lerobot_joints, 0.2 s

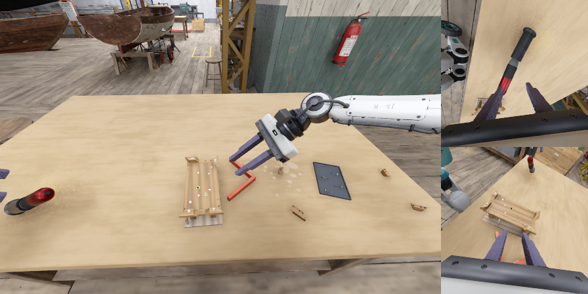R joints 103 45 -115 97 -41 47 -82, 470 -65 873, -4 69 -72, 94 26 20, 42. L joints 71 108 -70 95 -50 73 108, 375 505 935, 41 -46 -79, 81 59 8, 64. Torso joints 273. Base. Camera 153 -3 1247, 73 -2 -68, -3 -100 0
{"right_j1.pos": 103.2, "right_j2.pos": 45.2, "right_j3.pos": -115.0, "right_j4.pos": 97.4, "right_j5.pos": -41.3, "right_j6.pos": 47.2, "right_j7.pos": -82.5, "right_grip.pos": 32, "left_j1.pos": 71.2, "left_j2.pos": 107.7, "left_j3.pos": -70.0, "left_j4.pos": 94.7, "left_j5.pos": -50.4, "left_j6.pos": 73.3, "left_j7.pos": 108.0, "left_grip.pos": 50, "t1.pos": 272.8, "forward.pos": 0.0, "left.pos": 0.0, "turn_left.pos": 0.0}

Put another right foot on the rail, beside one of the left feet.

{"right_j1.pos": 105.3, "right_j2.pos": 44.6, "right_j3.pos": -116.6, "right_j4.pos": 95.4, "right_j5.pos": -46.4, "right_j6.pos": 51.6, "right_j7.pos": -85.6, "right_grip.pos": 32, "left_j1.pos": 71.4, "left_j2.pos": 106.4, "left_j3.pos": -68.4, "left_j4.pos": 103.1, "left_j5.pos": -53.9, "left_j6.pos": 72.6, "left_j7.pos": 111.7, "left_grip.pos": 50, "t1.pos": 274.5, "forward.pos": 0.0, "left.pos": 0.1, "turn_left.pos": 0.0}
